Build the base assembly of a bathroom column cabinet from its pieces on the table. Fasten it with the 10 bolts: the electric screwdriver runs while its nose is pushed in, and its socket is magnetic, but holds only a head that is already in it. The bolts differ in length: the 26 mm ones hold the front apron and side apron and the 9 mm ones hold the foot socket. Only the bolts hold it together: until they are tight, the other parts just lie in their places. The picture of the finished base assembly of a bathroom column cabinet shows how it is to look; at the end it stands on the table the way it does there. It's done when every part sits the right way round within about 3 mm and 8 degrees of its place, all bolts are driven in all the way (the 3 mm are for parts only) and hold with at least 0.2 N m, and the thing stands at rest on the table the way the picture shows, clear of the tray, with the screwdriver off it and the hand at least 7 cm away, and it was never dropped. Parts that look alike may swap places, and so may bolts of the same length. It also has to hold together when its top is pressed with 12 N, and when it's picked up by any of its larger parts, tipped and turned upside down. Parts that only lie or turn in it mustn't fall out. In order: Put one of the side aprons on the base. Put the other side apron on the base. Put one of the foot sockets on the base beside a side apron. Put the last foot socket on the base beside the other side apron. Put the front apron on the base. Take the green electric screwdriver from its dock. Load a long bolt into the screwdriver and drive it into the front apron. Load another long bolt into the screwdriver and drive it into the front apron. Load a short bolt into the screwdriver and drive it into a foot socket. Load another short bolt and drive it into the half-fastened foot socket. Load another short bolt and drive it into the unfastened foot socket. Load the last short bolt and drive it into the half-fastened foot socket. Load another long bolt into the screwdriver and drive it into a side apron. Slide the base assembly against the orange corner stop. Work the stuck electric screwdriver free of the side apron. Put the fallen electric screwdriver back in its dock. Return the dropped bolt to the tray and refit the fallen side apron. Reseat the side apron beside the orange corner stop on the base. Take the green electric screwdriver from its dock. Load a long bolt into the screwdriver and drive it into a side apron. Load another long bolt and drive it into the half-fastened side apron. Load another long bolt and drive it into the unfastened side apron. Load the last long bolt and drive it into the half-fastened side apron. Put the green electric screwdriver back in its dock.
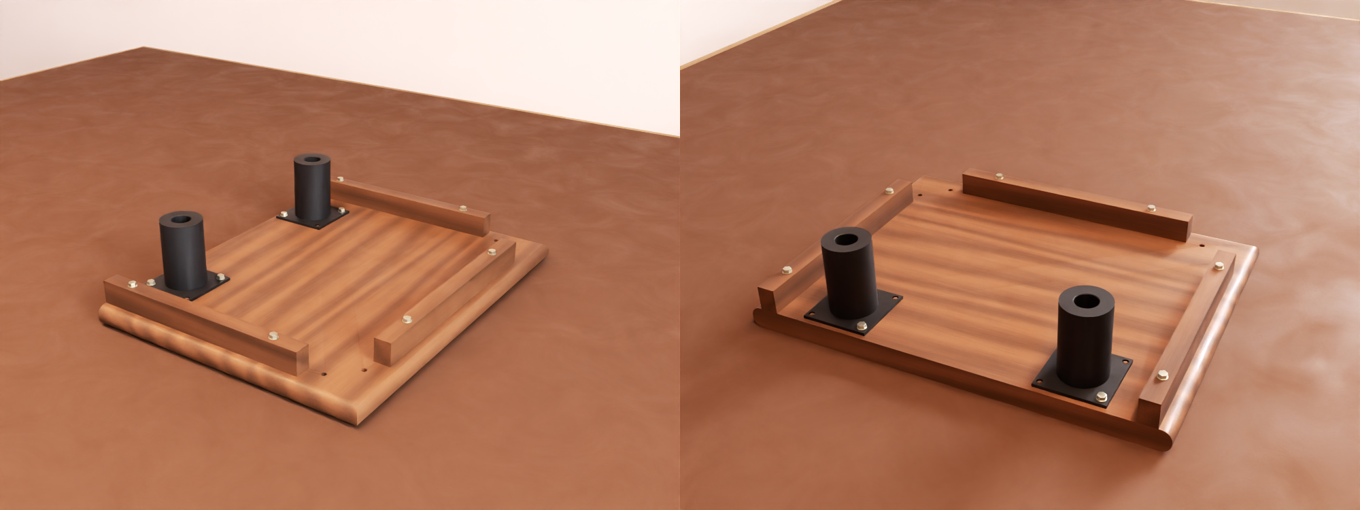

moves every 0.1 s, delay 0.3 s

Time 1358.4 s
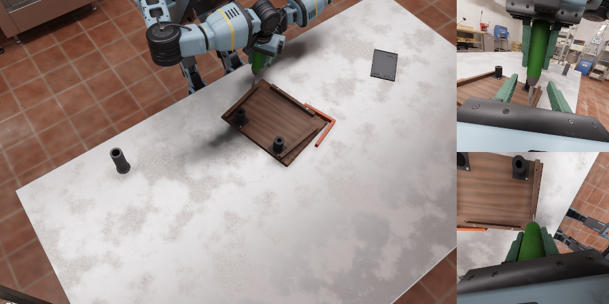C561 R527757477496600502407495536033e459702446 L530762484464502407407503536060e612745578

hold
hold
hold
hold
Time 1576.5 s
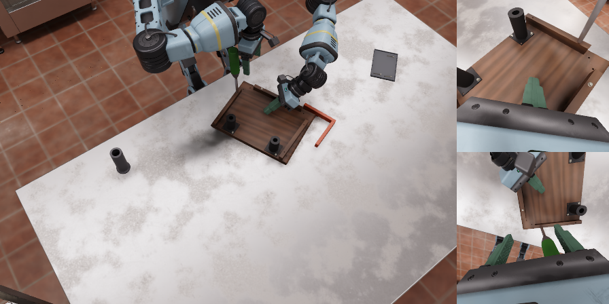C561 R523754475508600496459499409084e450707444 L537794454431569479495524597000e587738539

hold
hold
hold
hold
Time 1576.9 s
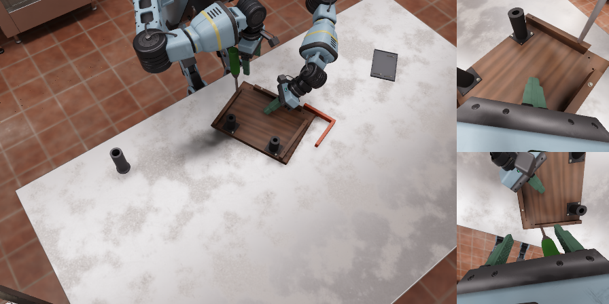C561 R523754475508600496459499409084e450707444 L537794454431569479495524597000e587738539

hold
hold
hold
hold
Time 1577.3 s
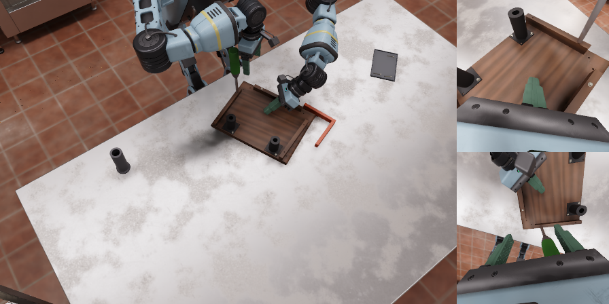C561 R523754475508600496459499409084e450707444 L537794454431569479495524597000e587738539

hold
hold
hold
hold
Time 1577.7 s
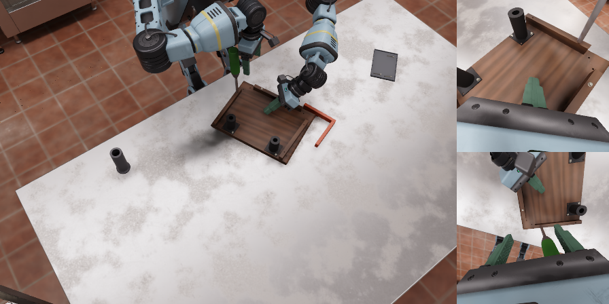C561 R523754475508600496459499409084e450707444 L537794454431569479495524597000e587738539

hold
hold
hold
hold
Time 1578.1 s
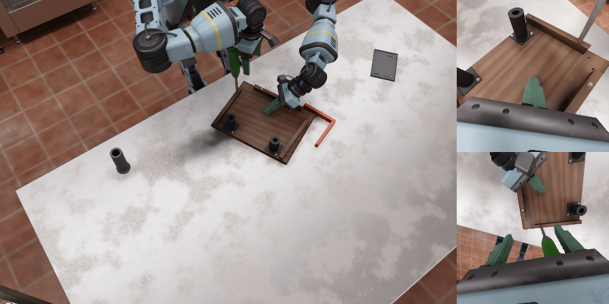C561 R523754475508600496459499409084e450707444 L537794454431569479495524597000e587738539

hold
hold
hold
hold
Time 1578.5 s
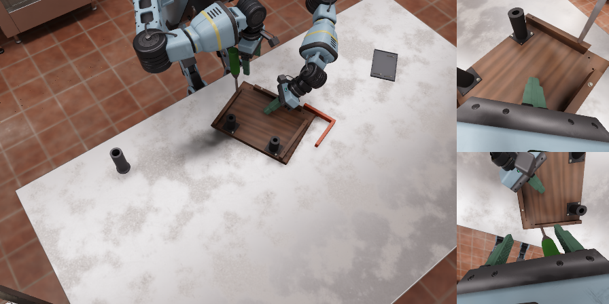C561 R523754475508600496459499409084e450707444 L537794454431569479495524597000e587738539

R499501496
R497501492
R495501489
R493500486
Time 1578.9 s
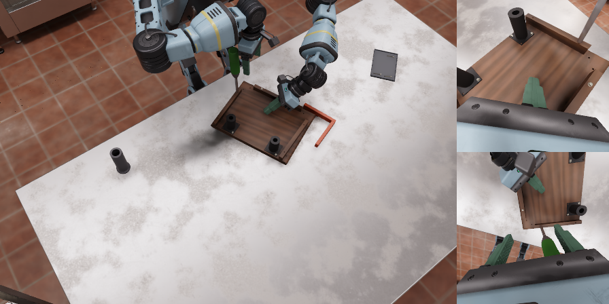C561 R523754474508600496459499409084e449707444 L537794454431569479495524597000e587738539

R490501489
R488501496501500500500
R486502502502500500500
R486503504
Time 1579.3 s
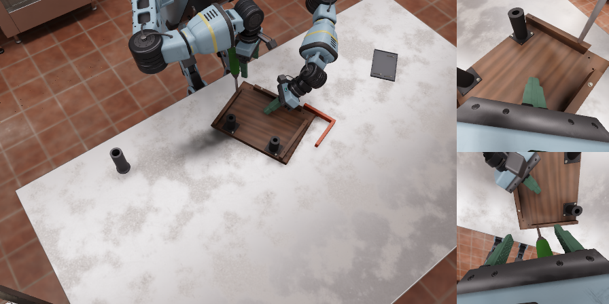C561 R520753470508600496459499409084e444708444 L537794454431569479495524597000e587738539

R485504505501500500500
R485503506502500500500
R487503505
R491504503
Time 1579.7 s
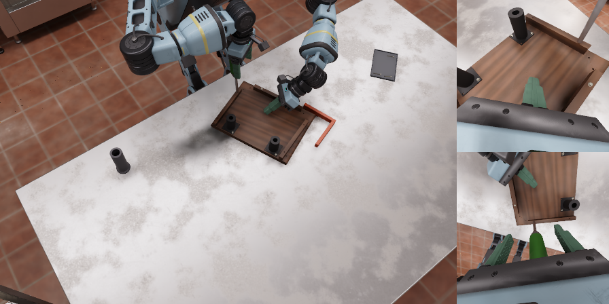C561 R514754472508600497459501409084e438709443 L537794454431569479495524597000e587738539

R495503501
hold
R500501499
hold
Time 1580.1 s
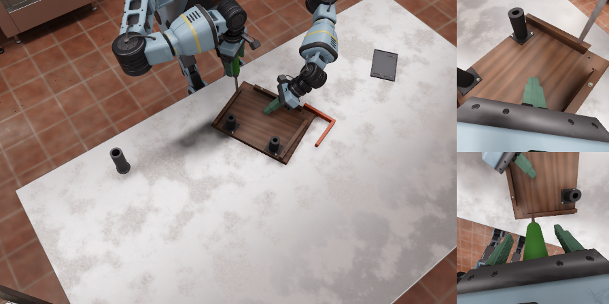C561 R509755474508600499459502409084e434709443 L537794454431569479495524597000e587738539

hold
hold
hold
hold
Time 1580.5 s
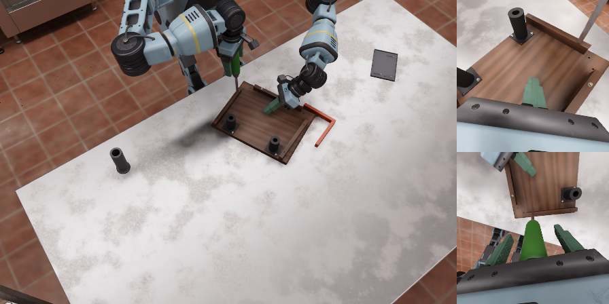C561 R508755475508600499459502409084e434709443 L537794454431569479495524597000e587738539

hold
hold
hold
hold
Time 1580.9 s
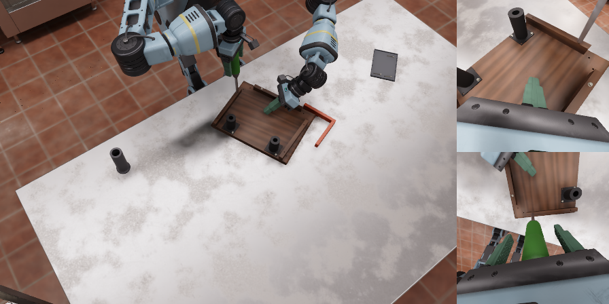C561 R508755475508600499459502409084e434709443 L537794454431569479495524597000e587738539

hold
hold
hold
hold
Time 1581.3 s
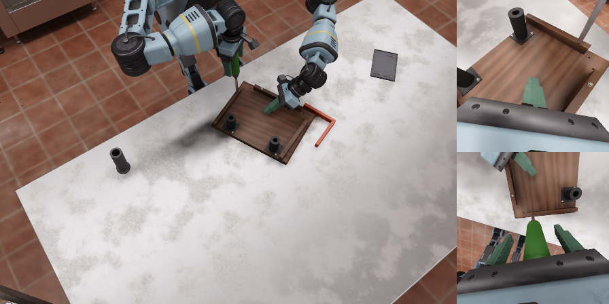C561 R508755475508600499459502409084e434709443 L537794454431569479495524597000e587738539

hold
hold
hold
hold
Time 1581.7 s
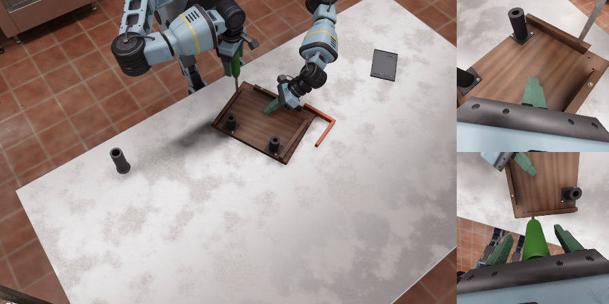C561 R508755475508600499459502409084e434709443 L537794454431569479495524597000e587738539

hold
hold
hold
hold
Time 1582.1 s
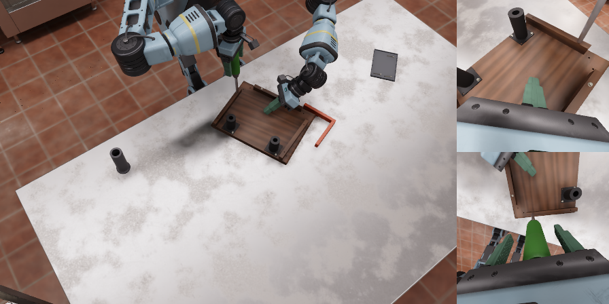C561 R508755475508600499459502409084e434709443 L537794454431569479495524597000e587738539

hold
hold
hold
hold
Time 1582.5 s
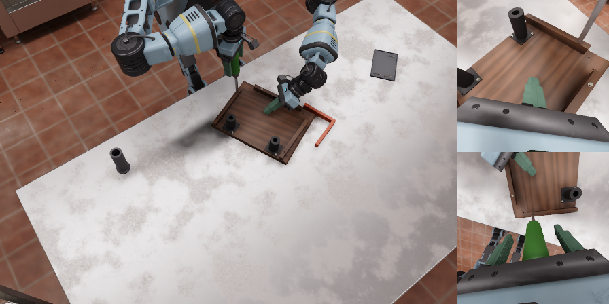C561 R508755475508600499459502409084e434709443 L537794454431569479495524597000e587738539

hold
hold
hold
hold
